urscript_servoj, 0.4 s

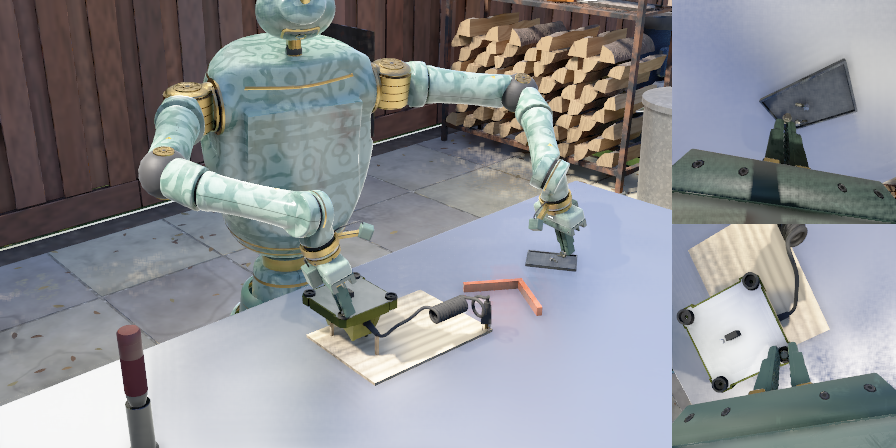R joints 95 29 -93 76 -103 82 -70, 592 -111 877, 0 33 -94, 100 -1 0, 14. L joints 88 73 -100 98 94 -97 157, 448 517 802, -3 36 -93, -99 -10 0, 4. Torso joints 258. Base. Camera 1804 -674 1623, -84 38 -40, 42 91 -2
servoj([1.6660, 0.5103, -1.6159, 1.3211, -1.8040, 1.4397, -1.2148]) # right
rq_move(223) # right
servoj([1.5359, 1.2804, -1.7403, 1.7053, 1.6417, -1.6895, 2.7334]) # left
rq_move(247) # left
set_torso([0.258])
set_base([0.000, 0.000, 0.0000])

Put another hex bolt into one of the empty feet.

servoj([1.6820, 0.5129, -1.6139, 1.3329, -1.8021, 1.4548, -1.2090]) # right
rq_move(211) # right
servoj([1.5674, 1.2515, -1.6642, 1.7845, 1.8712, -1.6802, 2.7862]) # left
rq_move(255) # left
set_base([0.000, 0.000, -0.0001])
